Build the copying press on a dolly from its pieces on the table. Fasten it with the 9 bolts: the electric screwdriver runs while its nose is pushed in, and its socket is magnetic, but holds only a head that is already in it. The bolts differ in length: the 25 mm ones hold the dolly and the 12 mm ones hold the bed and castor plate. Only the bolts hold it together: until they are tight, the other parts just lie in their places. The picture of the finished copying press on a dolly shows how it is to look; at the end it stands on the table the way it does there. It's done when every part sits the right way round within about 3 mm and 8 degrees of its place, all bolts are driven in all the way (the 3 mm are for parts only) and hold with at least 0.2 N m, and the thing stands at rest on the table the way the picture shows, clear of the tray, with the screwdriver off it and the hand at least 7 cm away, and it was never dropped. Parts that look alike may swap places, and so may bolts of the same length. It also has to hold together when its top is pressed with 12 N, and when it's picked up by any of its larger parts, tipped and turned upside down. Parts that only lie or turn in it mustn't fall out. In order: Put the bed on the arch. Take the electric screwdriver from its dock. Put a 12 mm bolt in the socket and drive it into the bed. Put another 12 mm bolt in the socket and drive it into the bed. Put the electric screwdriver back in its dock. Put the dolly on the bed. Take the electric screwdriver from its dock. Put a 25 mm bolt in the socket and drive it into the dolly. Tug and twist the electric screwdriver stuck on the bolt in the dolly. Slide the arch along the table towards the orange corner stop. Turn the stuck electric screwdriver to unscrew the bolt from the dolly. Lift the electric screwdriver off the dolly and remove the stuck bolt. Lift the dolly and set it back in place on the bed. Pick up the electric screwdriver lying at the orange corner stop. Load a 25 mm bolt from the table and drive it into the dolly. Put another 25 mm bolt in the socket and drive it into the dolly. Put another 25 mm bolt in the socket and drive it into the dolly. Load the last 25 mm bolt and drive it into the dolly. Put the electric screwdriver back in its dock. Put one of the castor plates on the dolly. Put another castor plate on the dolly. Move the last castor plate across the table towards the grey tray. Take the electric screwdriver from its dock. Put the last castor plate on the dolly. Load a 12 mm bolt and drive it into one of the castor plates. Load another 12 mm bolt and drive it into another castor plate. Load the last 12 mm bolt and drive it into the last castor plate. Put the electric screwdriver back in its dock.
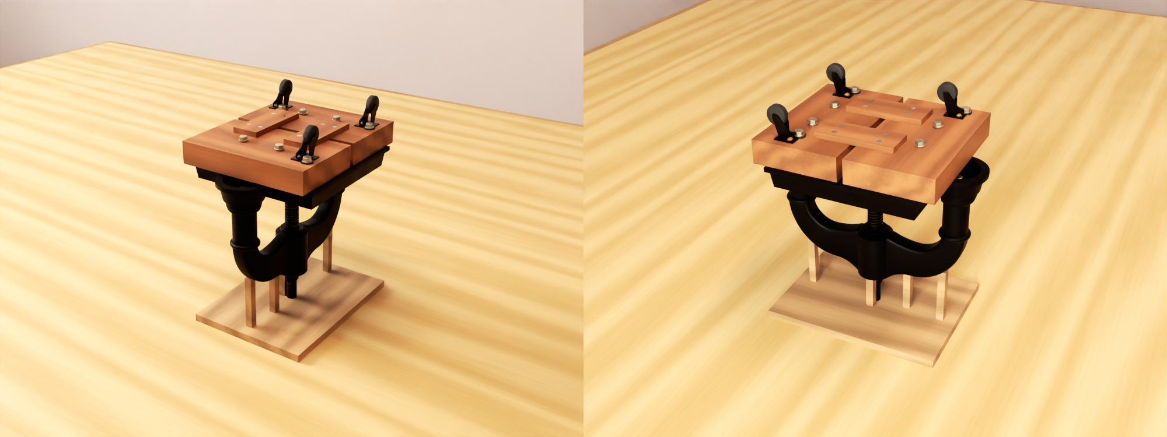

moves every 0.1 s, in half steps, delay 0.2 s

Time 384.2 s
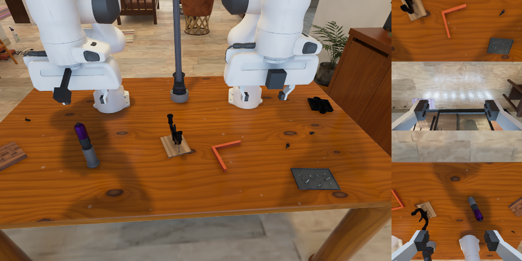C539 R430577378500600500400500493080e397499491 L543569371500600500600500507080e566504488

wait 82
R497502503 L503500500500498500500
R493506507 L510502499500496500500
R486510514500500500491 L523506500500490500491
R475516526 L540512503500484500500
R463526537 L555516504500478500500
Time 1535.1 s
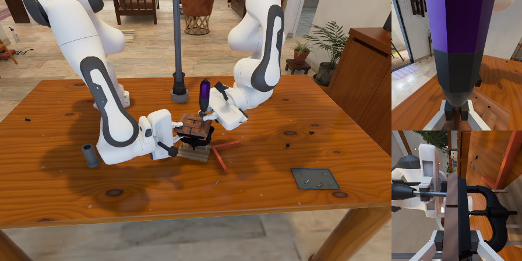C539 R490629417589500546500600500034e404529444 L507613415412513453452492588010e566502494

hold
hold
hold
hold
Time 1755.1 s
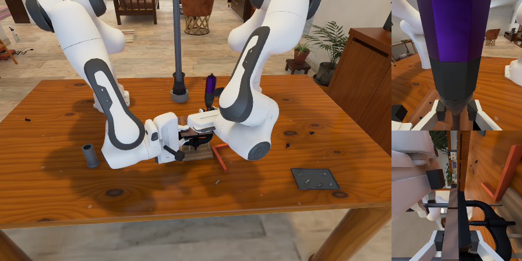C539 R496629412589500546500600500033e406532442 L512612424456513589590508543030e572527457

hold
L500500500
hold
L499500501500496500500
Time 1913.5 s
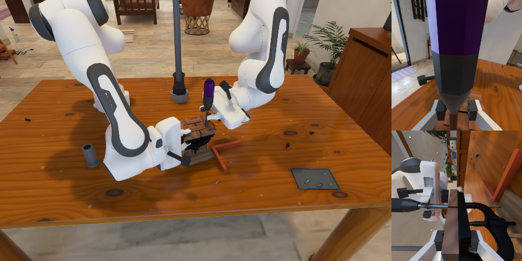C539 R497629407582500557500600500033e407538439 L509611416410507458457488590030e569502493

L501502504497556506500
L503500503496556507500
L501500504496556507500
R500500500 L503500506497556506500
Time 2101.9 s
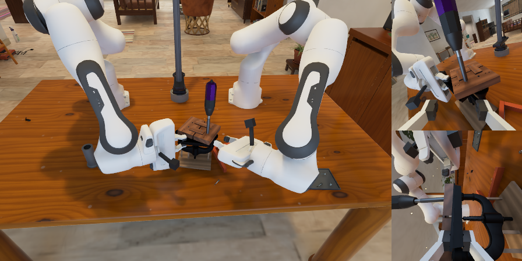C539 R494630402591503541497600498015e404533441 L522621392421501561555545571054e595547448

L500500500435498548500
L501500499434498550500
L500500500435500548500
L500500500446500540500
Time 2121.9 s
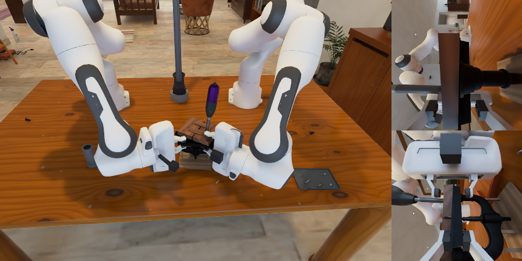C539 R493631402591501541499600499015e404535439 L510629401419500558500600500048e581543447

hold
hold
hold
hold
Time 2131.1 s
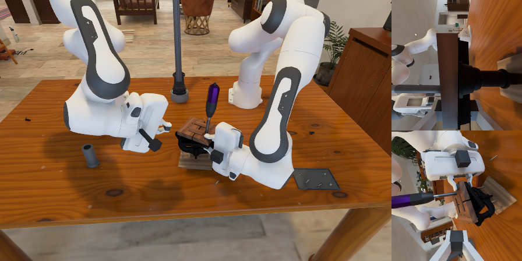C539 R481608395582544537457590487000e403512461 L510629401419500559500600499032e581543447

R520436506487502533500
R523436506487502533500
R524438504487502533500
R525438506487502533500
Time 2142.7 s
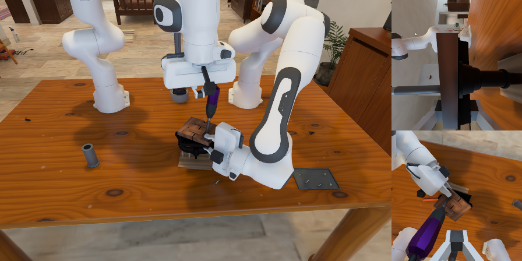C539 R505583398500600500403501476000e416508476 L510630401419500558500600500032e581543447

R520500503
R521500501
R518500501
R513502501
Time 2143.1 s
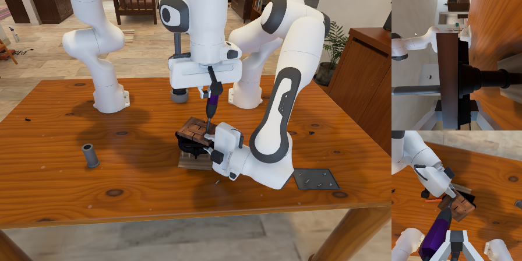C539 R509583398500600500403500476000e418509475 L510630401419500558500600500032e581543447

R513498501
R513498501
R516500504
R517498506
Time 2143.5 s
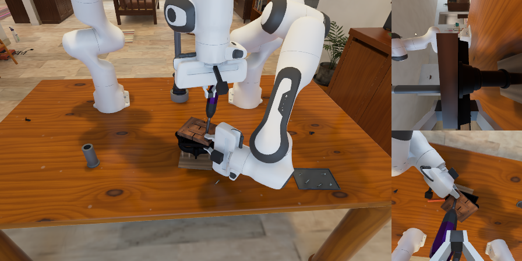C539 R513583398500600500403500476000e420510473 L510630401419500558500600500032e581543447

R517500508
R516500510
R514500511
R511500511
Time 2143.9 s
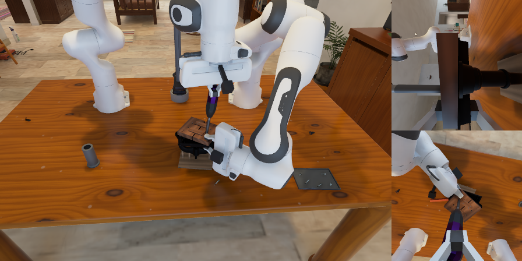C539 R516583400500600500403500476000e422512472 L510630401419500558500600500032e581543447

R509500514
R507500516
R506500517
R504500518
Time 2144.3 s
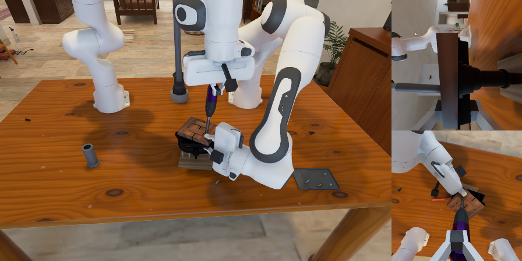C539 R518583402500600500403500476000e423512473 L510630401419500558500600500032e581543447

R503500520 L500502500
R502500521
R500500523
R497500523
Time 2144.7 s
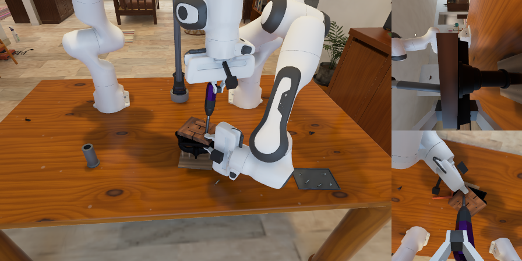C539 R519583405500600500403500476000e422511474 L510629401419501559500600499032e581543447

R493500521
R492502520
R489502520
R487502518501500501500
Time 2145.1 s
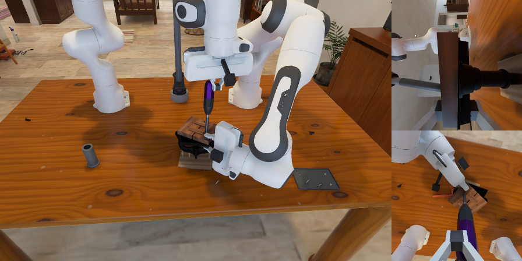C539 R518583409501600499403501476000e420509477 L510629401419501559500600498032e581543447

R485502518
R483504517
R480504517
R479504516
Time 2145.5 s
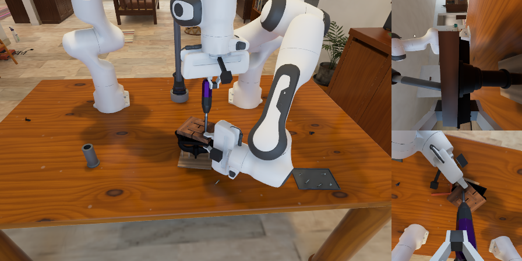C539 R515582411501600499403500476000e418507480 L510628401419502559500600497032e581542447

R477506511
R476508510
R476508507
R475510506
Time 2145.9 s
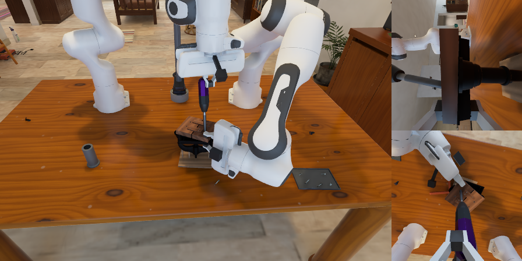C539 R512582412501600498403501476000e416505482 L509628401419502559500600498032e581541448

R476512502
R477510500
R477510497
R484504493
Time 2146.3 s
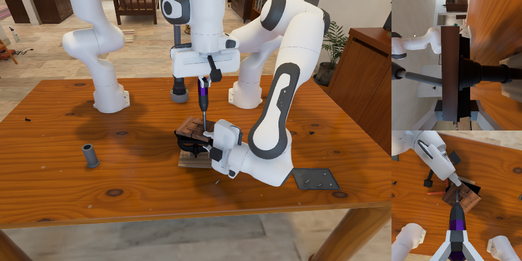C539 R509582411501600499403501476000e415505483 L510628401419502559500600497033e581541448

R489502489
R489502483
R491500483
R494500483
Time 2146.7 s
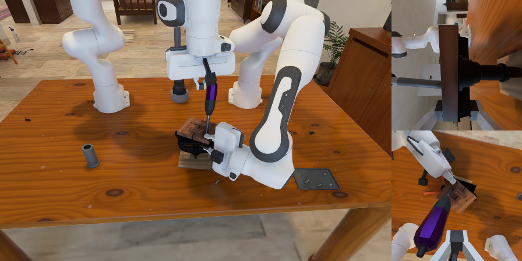C539 R505583409500600500403500476000e414504483 L510629400419501558500600498032e581543447

R498500482
R500502480
R501502482
R503498483
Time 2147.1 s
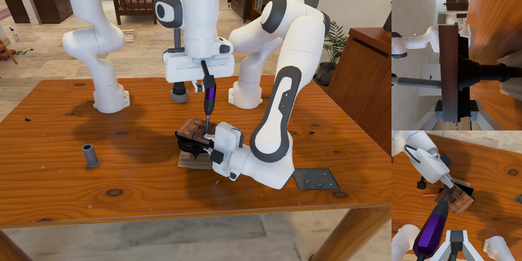C539 R504583405500600500403500476000e414505482 L510629400419501558500600498032e581543447

R506500483
R510502484
R511500486
R511498489
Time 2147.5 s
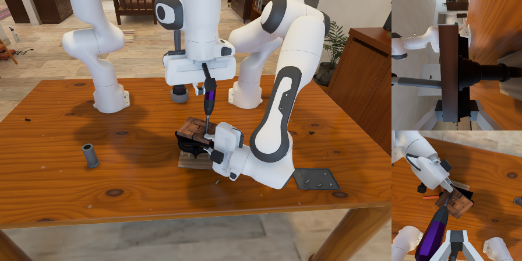C539 R505583402500600500403500476000e416506479 L510629400419501558500600498032e581543447

R513498490
R515498490
R517500491
R517502494
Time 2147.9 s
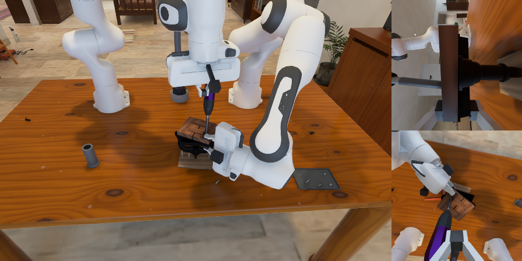C539 R508583399500600500403500476000e418509476 L510629400419501558500600498032e581543447

R517500497
R517500500
R518500501
R518500504
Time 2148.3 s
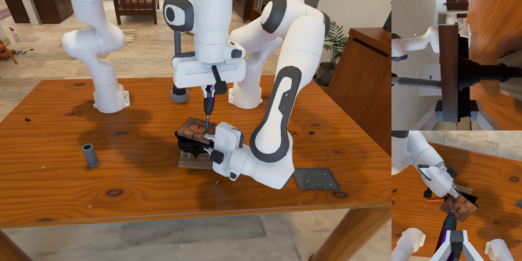C539 R512583398500600500403500476000e420510474 L510629400419501558500600498032e581543447

R514500503
R510500504
R506500503
hold
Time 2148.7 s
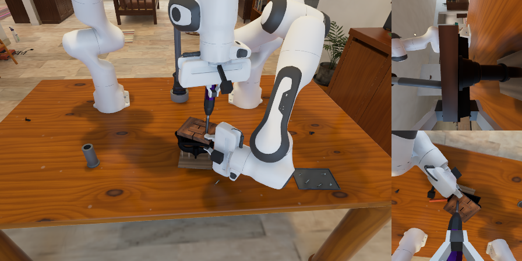C539 R515583399500600500403500476000e422512472 L510629400419501558500600498032e581543447

hold
hold
hold
hold
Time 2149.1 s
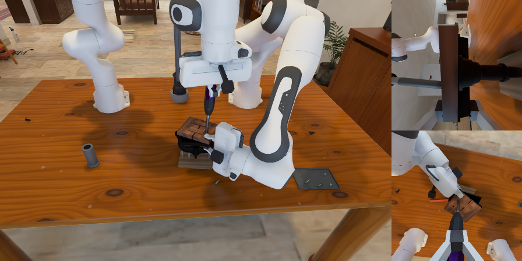C539 R516583399500600500403500476000e422512473 L510629400419501558500600498032e581543447

hold
hold
hold
hold
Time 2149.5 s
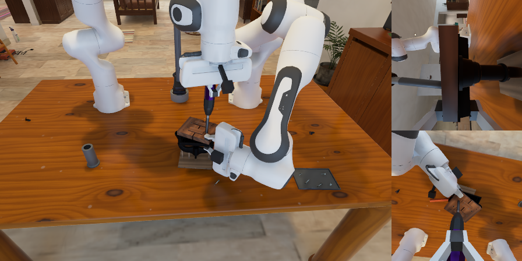C539 R515583399500600500403500476000e422512473 L510629400419501558500600498032e581543447

hold
hold
hold
hold
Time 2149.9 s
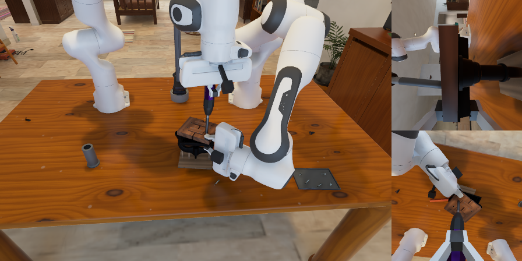C539 R515583399500600500403500476000e422512473 L510629400419501558500600498032e581543447

hold
hold
hold
hold
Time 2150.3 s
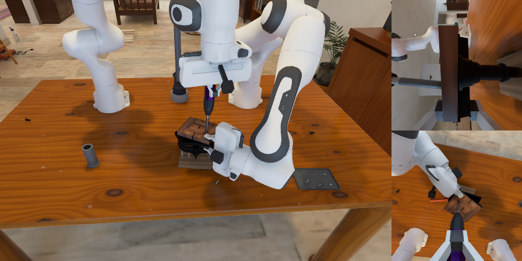C539 R515583399500600500403500476000e422512473 L510629400419501558500600498032e581543447

hold
hold
hold
hold
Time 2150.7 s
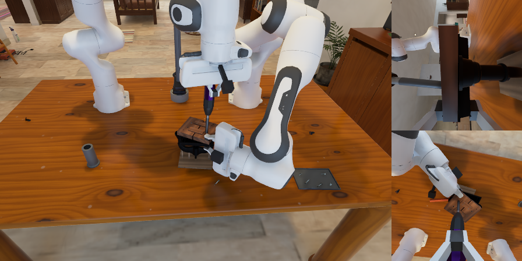C539 R515583399500600500403500476000e422512473 L510629400419501558500600498032e581543447

hold
hold
hold
hold
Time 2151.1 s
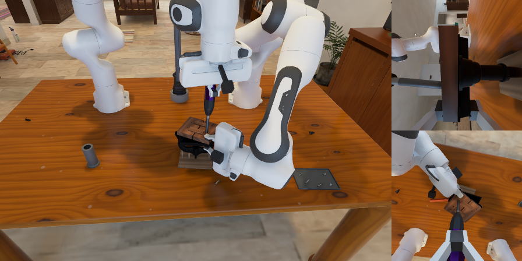C539 R515583399500600500403500476000e422512473 L510629400419501558500600498032e581543447

hold
hold
hold
hold
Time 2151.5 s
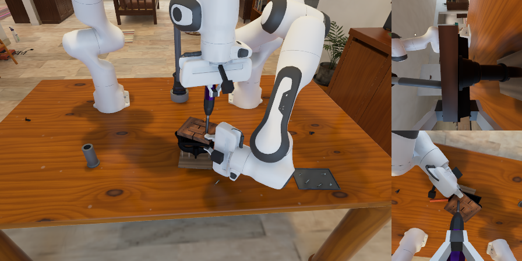C539 R515583399500600500403500476000e422512473 L510629400419501558500600498032e581543447

hold
hold
hold
hold
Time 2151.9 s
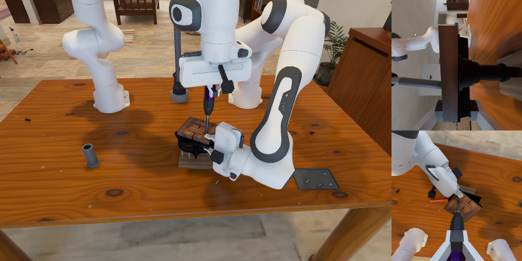C539 R515583399500600500403500476000e422512473 L510629400419501558500600499032e581543447

hold
hold
hold
hold
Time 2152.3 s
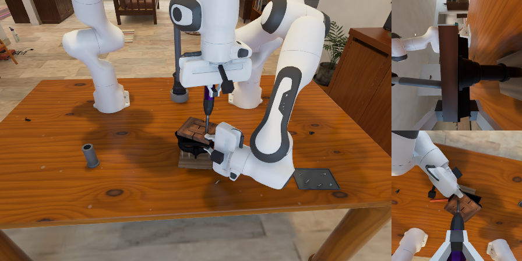C539 R515583399500600500403500476000e422512473 L510629400419501558500600499032e581543447

hold
hold
hold
hold
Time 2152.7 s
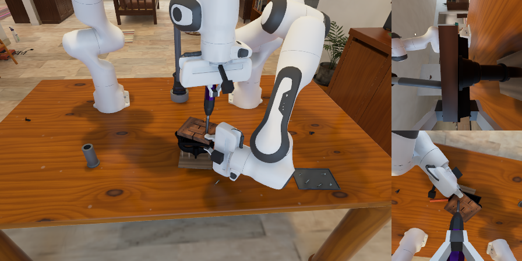C539 R515583399500600500403500476000e422512473 L510629400419501558500600499032e581543447

hold
hold
hold
hold
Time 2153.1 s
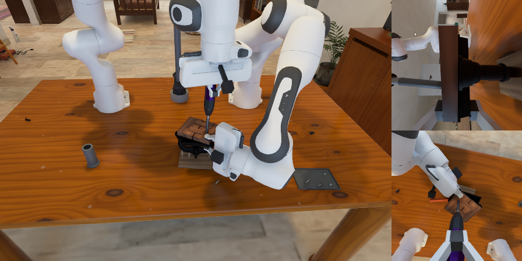C539 R515583399500600500403500476000e422512473 L510629400419501558500600499032e581543447

hold
hold
hold
L499504507501502499514
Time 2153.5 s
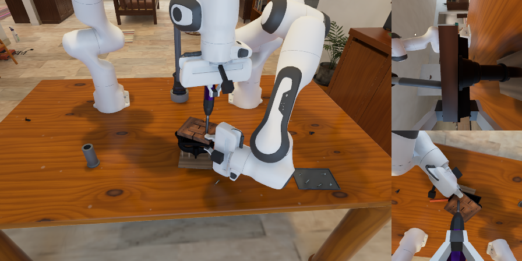C539 R515583399500600500403500476000e422512473 L510629400419501558500600499032e581543447

L499504507501502499512
hold
hold
hold
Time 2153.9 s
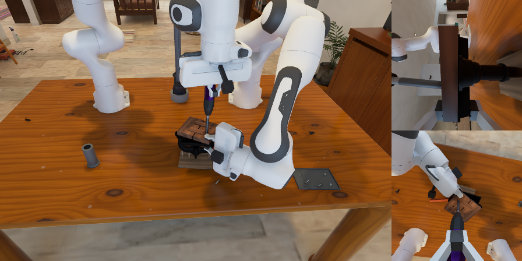C539 R515583399500600500403500476000e422512473 L510629400419501558500600498032e581543447

L500500500
hold
L501500501
L501502504
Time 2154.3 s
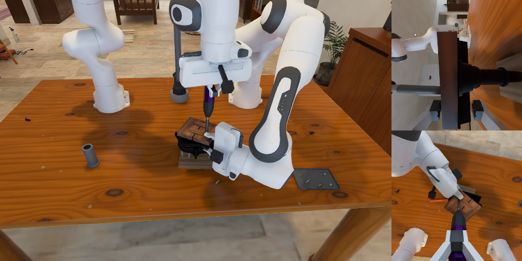C539 R515583399500600500403500476000e422512473 L510630401419501559500600499044e581543447

hold
L500500503
hold
hold
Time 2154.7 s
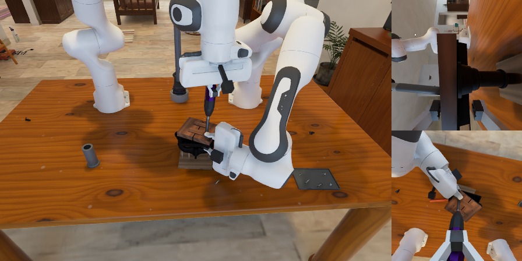C539 R515583399500600500403500476000e422512473 L510630401419501559500600499044e581543447

L500500500500500500460
L500500500501500501460
L500500500501500501460
L500504500501500499466
